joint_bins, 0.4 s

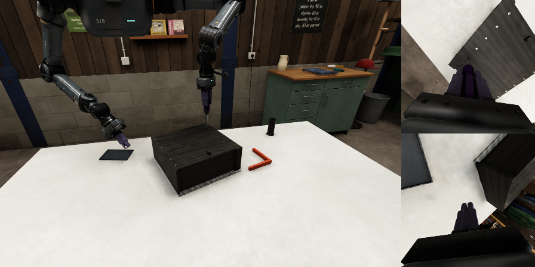R joints -14 25 -41 97 -3 -25 64, 341 -48 108, 53 46 -71, 3 83 56, 2. L joints 90 68 -123 118 -60 -15 1, 342 355 277, 0 0 -100, 70 -71 0, 27. Torso joints 640. Base. Camera 1208 74 581, -85 24 -46, 28 96 -2

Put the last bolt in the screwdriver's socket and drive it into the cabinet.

139 133 112 125 146 141 79 0 128 128 128 128 128 128 128 0 128 128 128 128
